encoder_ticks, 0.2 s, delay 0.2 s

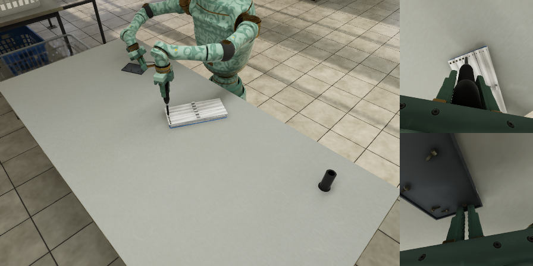R joints 66 66 -67 100 -105 89 74, 457 -293 18, -13 45 -88, -96 -29 0, 8. L joints 105 23 -82 57 127 -120 13, 656 202 177, 0 1 -100, -88 -47 -1, 34. Torso joints 221. Base. Camera 1275 1115 965, -48 -53 -70, -73 68 -1
2795,2799,1289,3190,858,3059,2888,8,3241,2309,1110,2698,3498,678,2194,34,221,0,0,2048

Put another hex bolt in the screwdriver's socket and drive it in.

2793,2799,1288,3190,858,3057,2889,7,3241,2312,1110,2701,3496,680,2194,24,221,0,0,2048
